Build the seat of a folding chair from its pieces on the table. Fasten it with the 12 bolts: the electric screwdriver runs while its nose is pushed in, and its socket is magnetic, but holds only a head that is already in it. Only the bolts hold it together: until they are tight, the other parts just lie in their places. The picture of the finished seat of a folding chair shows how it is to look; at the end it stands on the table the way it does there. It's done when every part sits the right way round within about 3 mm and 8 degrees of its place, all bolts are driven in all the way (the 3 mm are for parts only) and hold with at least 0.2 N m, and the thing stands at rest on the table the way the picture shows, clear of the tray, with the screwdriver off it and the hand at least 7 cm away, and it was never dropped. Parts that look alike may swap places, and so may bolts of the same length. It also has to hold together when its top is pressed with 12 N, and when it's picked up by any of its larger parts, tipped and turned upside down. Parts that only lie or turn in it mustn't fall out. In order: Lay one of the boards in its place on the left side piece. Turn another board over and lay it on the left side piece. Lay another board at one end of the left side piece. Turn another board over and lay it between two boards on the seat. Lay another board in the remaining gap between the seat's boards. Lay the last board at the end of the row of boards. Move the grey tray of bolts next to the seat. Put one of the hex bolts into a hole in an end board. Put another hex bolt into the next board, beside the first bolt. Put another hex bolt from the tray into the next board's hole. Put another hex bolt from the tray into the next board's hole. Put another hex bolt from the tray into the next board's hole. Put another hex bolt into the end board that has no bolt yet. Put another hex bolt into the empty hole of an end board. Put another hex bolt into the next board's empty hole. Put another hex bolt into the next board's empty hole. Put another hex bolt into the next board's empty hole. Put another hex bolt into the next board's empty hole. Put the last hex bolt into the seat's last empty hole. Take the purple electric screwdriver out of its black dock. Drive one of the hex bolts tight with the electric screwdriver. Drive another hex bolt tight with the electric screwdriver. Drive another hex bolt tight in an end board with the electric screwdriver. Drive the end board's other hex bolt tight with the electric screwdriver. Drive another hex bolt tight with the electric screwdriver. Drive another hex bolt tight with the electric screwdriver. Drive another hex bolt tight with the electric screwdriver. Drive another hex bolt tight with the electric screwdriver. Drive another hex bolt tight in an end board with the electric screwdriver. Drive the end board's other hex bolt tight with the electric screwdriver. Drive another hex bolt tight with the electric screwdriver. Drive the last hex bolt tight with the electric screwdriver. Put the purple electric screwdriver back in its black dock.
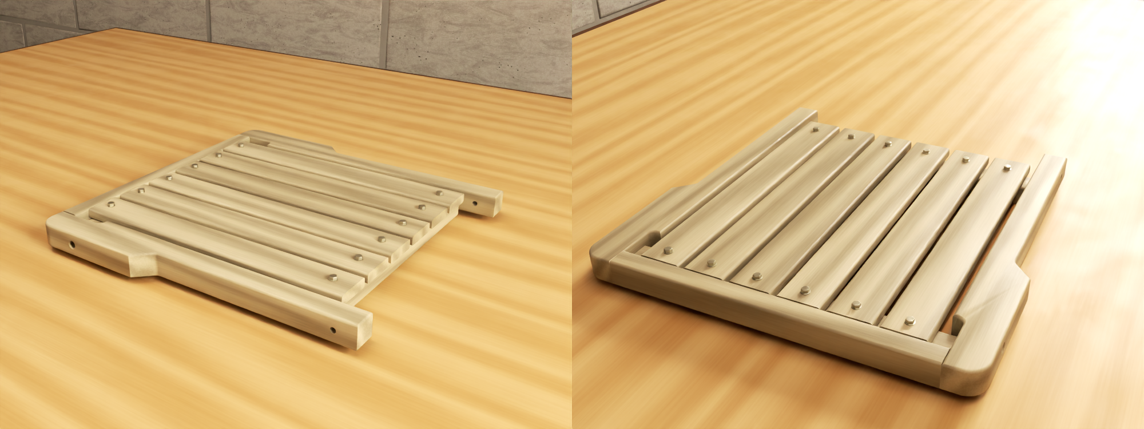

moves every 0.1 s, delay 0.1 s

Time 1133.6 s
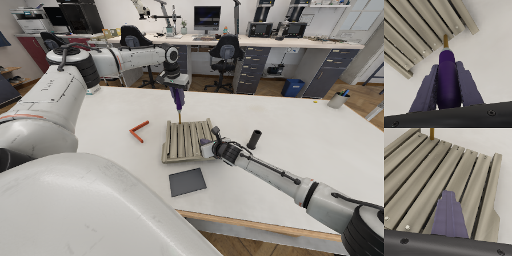C542 R513627364469557576593501537000e573563255 L483595405510597521408501540030e426527335 E538542

hold
hold
hold
hold
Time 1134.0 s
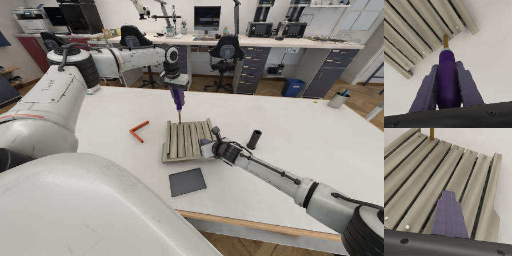C542 R513627364469557576593501537000e573563255 L483595405510597521408501540030e426527335 E538542

hold
L500507500
hold
L499507501
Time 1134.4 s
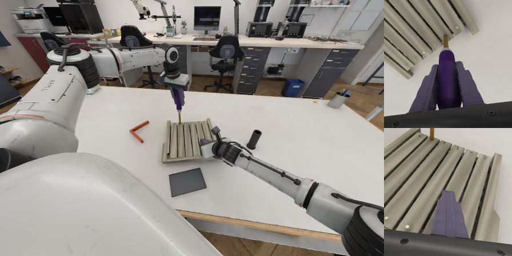C542 R513627364469557576593501537000e573563255 L483595405510597521408500540030e426527335 E538542

hold
hold
L500507500
hold
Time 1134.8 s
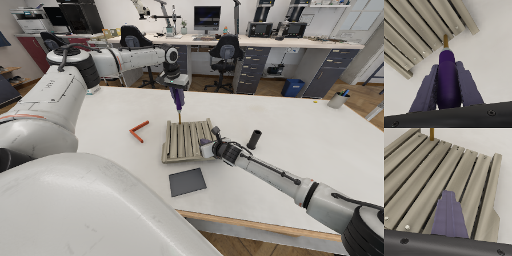C542 R514627364469557576593501537000e573563255 L483595405510597521408501540030e426527335 E538542

hold
hold
hold
hold
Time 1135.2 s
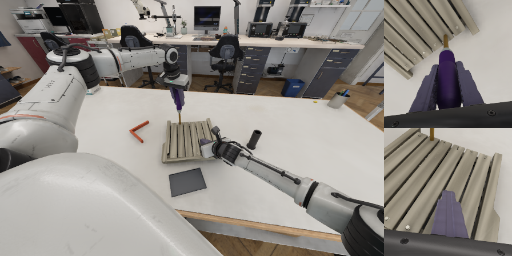C542 R513627364469557576593501537000e573563255 L483595405510597521408501540030e426527335 E538542

hold
hold
hold
L500506501
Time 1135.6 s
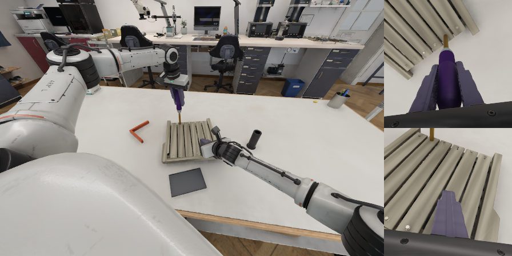C542 R513627364469557576593501537000e573563255 L483595404510597521408501540030e426528335 E538542

hold
hold
hold
hold
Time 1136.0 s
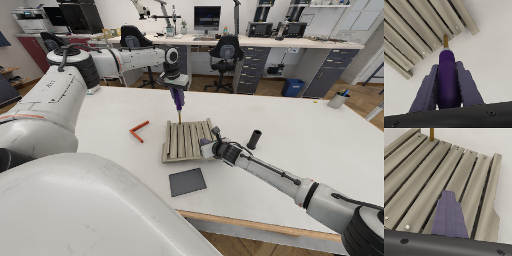C542 R514627364469557576593501537000e573563255 L483595405510597521408501540030e426527335 E538542

hold
hold
L500505501
L500500501
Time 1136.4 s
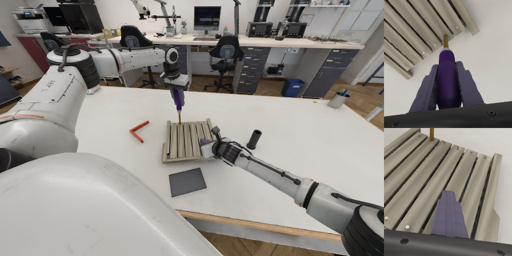C542 R514627364469557576593501537000e573563255 L483595405510597521408501540030e426528335 E538542

L500496501
R502509499 L500496500
L500494500
R502508498 L500491500
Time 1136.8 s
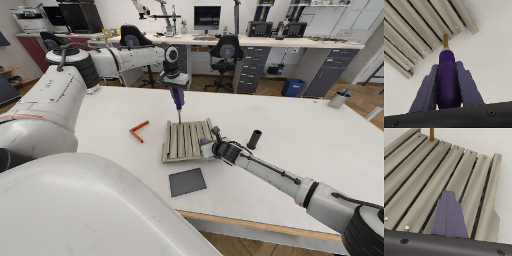C542 R513627364469557576593501537000e573563254 L482594404510597521408501540030e426527334 E538542

L501491501
R502508499 L504489502
L508487503e508492501
L515490504
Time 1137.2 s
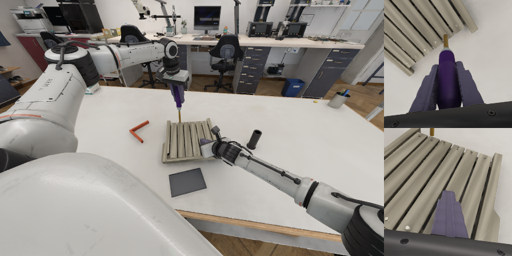C542 R513627364469557576593501537000e573563254 L483590404510597520408501540030e427526334 E538542

L518495505
L516499505
L512499504
L508499503
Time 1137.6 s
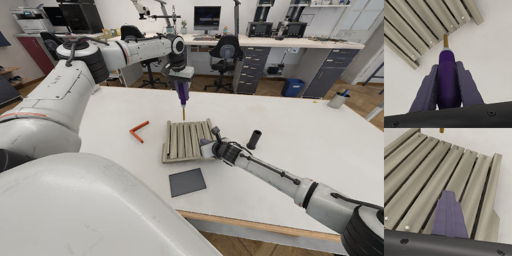C542 R513627364469557576593501537000e573563254 L490588406510597520408501540030e434524336 E538542

L505499502
L504499501
hold
hold
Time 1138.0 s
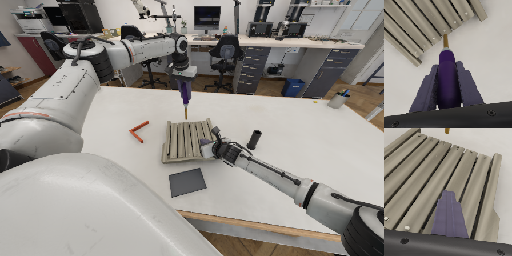C542 R514627364469557576593501537000e573563254 L492587407510597521408501540030e436524336 E538542

hold
L501500501
hold
hold
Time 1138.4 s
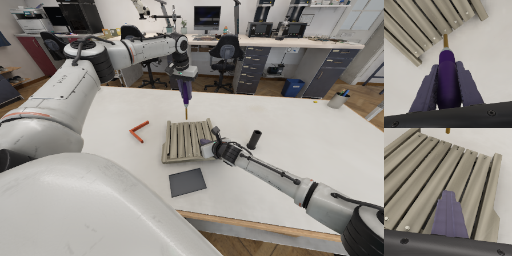C542 R514627364469557576593501537000e573563254 L493587407510597521408501540030e437524336 E538542

hold
hold
hold
hold
hold
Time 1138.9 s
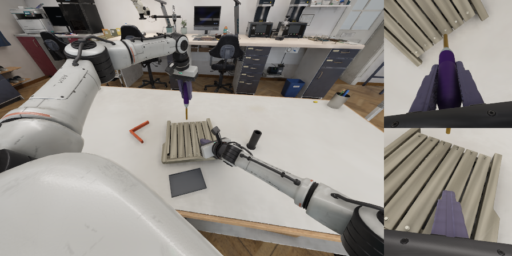C542 R513627364469557576593501537000e573563254 L493587407510597521408501540030e437524337 E538542

hold
hold
hold
hold
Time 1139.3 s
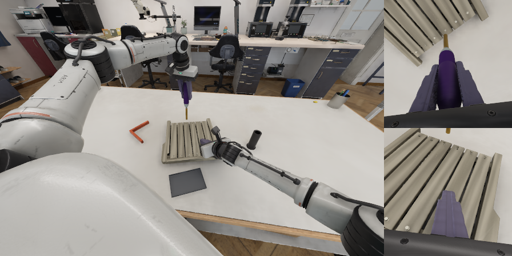C542 R513627364469557576593501537000e573563254 L493587407510597521408501540030e437524337 E538542

hold
hold
hold
hold
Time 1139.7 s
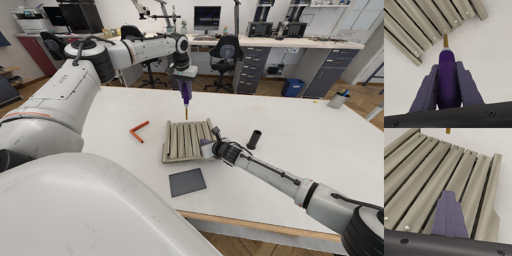C542 R514627364469557576593501537000e573563254 L493587407510597521408501540030e437524337 E538542

hold
hold
hold
R502509499
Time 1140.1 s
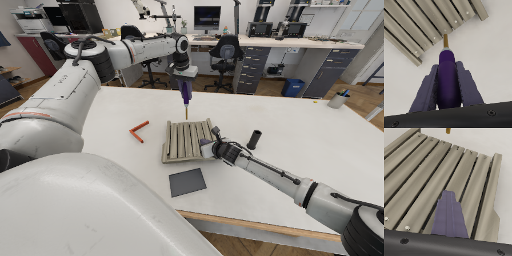C542 R513627364469557576593501537000e573563254 L493587407510597521408501540030e437524337 E538542

hold
hold
hold
R502508498
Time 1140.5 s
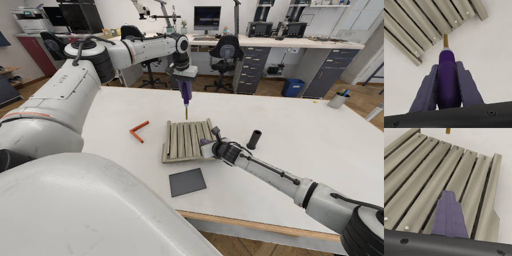C542 R513627364469557576593501537000e573563254 L493587407510597521408501540030e437524337 E538542

R502509498
hold
hold
hold
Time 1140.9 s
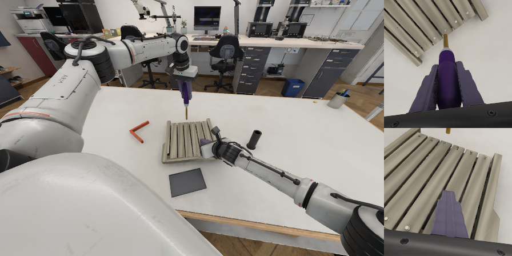C542 R513627364469557576593501537000e573563254 L493587407510597521408501540030e437524337 E538542

hold
hold
hold
R502508498
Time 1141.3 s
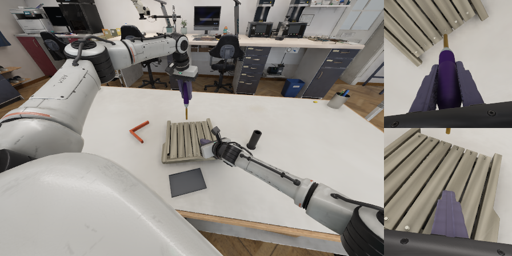C542 R514627364469556576593501537000e573564254 L493587407510597521408501540030e437524337 E538542

hold
hold
hold
hold
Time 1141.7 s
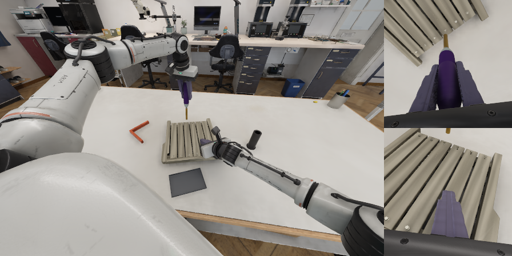C542 R514627364469557576593501537000e573563254 L493587407510597521408501540030e437524337 E538542

R502508499
hold
hold
hold
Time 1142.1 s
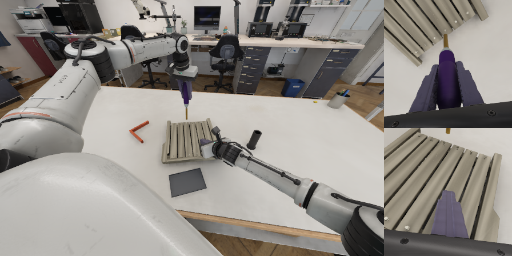C542 R514627364469557576593501537000e573563254 L493587407510597521408501540030e437524337 E538542

hold
hold
hold
hold
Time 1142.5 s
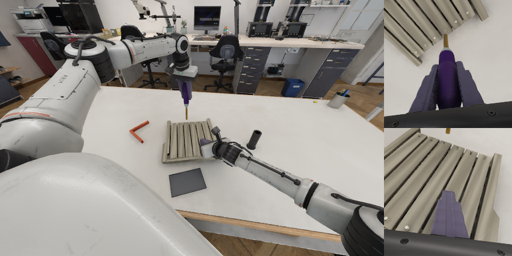C542 R514627364469557576593501537000e573563254 L493587407510597521408501540030e437524337 E538542

hold
hold
hold
hold
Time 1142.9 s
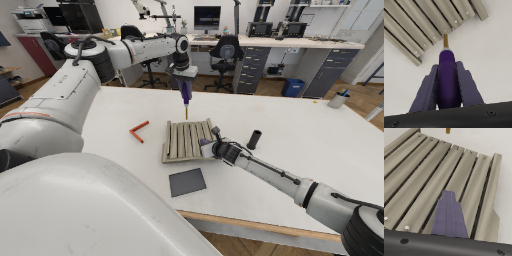C542 R514627364469557576593501537000e573563254 L493587407510597521408501540030e437524337 E538542

hold
hold
hold
hold
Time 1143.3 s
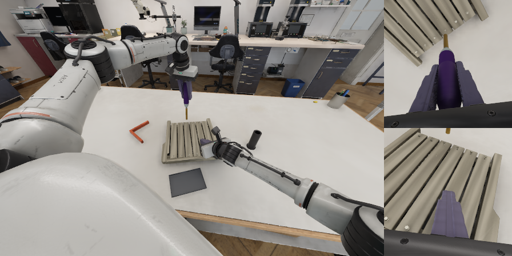C542 R514627364469557576593501537000e573563254 L493587407510597521408501540030e437524337 E538542

hold
hold
hold
hold
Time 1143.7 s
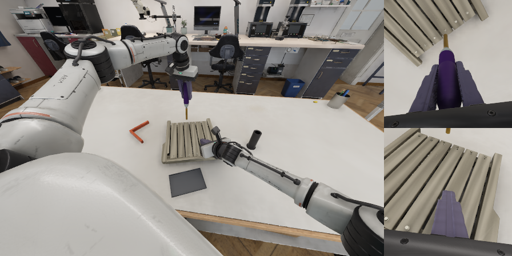C542 R514627364469557576593501537000e573563254 L493587407510597521408501540030e437524337 E538542

hold
hold
hold
hold
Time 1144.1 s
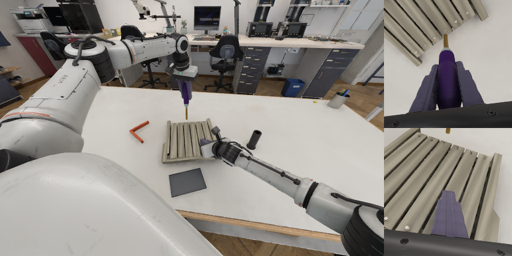C542 R514627364469557576593501537000e573563254 L493587407510597521408501540030e437524337 E538542

hold
hold
hold
L499501500
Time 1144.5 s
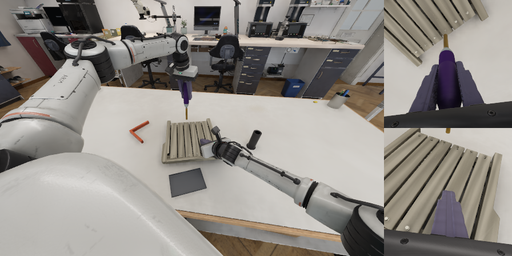C542 R514627364469557576593501537000e573563255 L493587407510597521408501540030e437524337 E538542

L498505498
L498509496
L498510497
L498508498
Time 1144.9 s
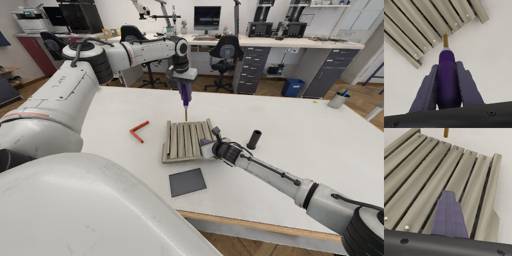C542 R514627364469556576593501537000e573564254 L492590406510597521408501540030e435525336 E538542

L499505499
L500503500
L500503500
L500503500
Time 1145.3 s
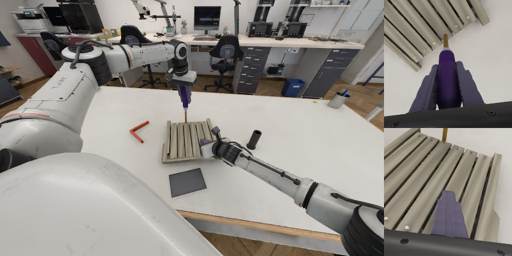C542 R514627364469557576593501537000e573563254 L492592405510597521408501540030e434526336 E538542

L500502501
L500503501
hold
L500504500
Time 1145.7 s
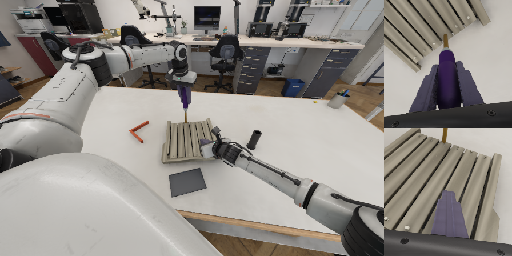C542 R514627364469557576593501537000e573564254 L492593405510597521408501540030e434526337 E538542

L500506501
L500507501
R502509499 L500508501
L499509500
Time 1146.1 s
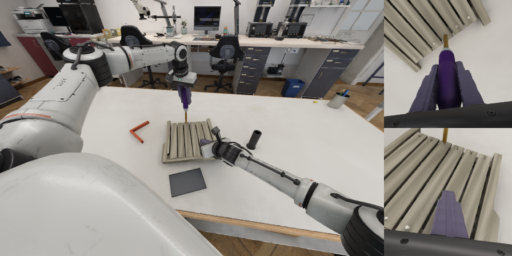C542 R514627364469557576593501537000e573563255 L492593406510597521408501540030e434527337 E538542

hold
R501508499 L499508501
hold
R501509499
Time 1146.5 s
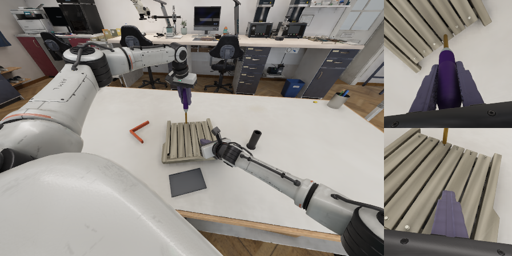C542 R514627364469556576593501537000e573564254 L492594406510597521408501540030e434527337 E538542

hold
hold
L499507501
hold
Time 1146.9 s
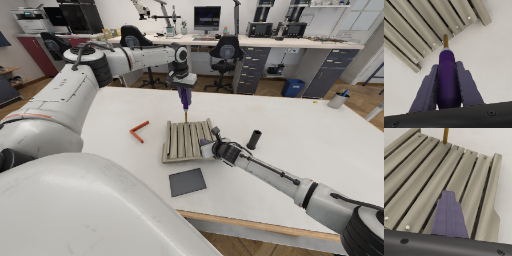C542 R513627364469557576593501537000e573564255 L492594406510597521408501540030e434527337 E538542

hold
hold
hold
hold
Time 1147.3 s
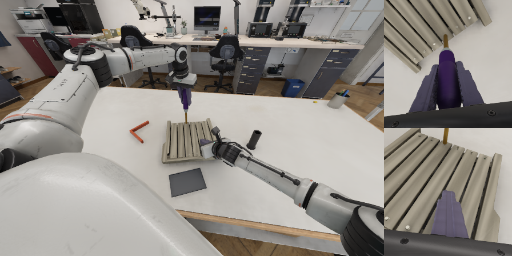C542 R513627364469557576593501537000e573563255 L492595406510597521408501540030e434527337 E538542

L499507501
hold
hold
hold
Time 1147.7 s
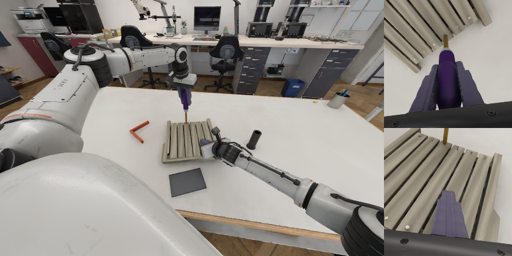C542 R513627364469557576593501537000e573564255 L492595406510597521408501540030e434527337 E538542

hold
L499507501
hold
hold
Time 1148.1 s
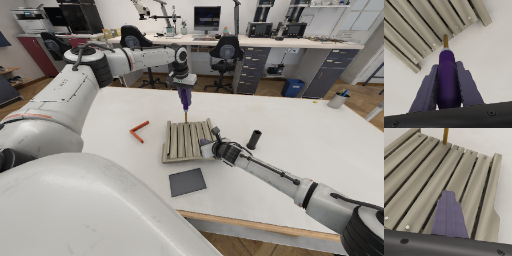C542 R513627364469557576593501537000e573563255 L492595406510597521408501540030e434528337 E538542

hold
hold
L499507501
hold
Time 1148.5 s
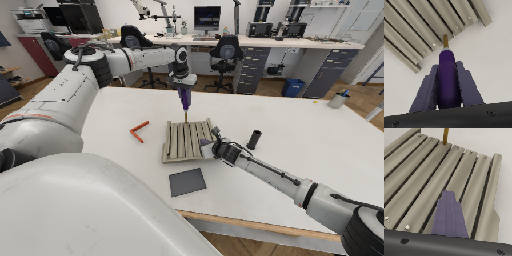C542 R514627364469556576593501537000e573564255 L492595406510597521408501540030e434528337 E538542

hold
hold
hold
L499507501
